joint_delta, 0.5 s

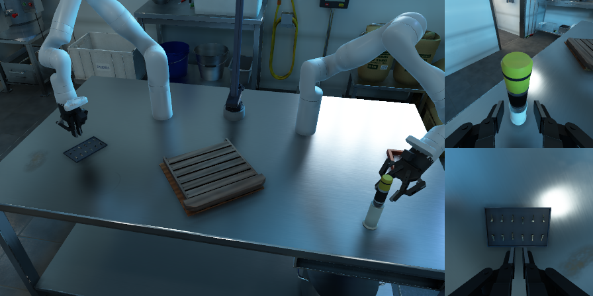R joints -64 35 -34 113 30 40 73, 362 -583 86, 0 0 -100, 88 -47 0, 11. L joints -37 52 27 90 -72 85 -36, 544 565 139, 54 -60 -58, -74 -67 0, 48. Camera 1415 218 914, -78 -15 -61, -19 98 0

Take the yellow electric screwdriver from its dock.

L520498494507487482492500
